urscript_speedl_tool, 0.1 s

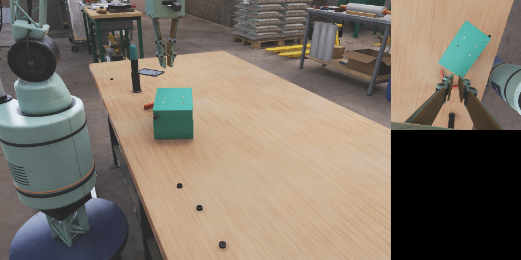R -109 305 1155, -2 100 3, -88 0 -48, 17. Base. Camera 538, 0 46 89, 100 0 0

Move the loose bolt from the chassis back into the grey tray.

speedl(in_tool([0.190, 0.001, 0.062, 0.00, 0.00, -0.69]), a=5)
rq_move(230)
set_base([0.000, 0.000, 0.00])
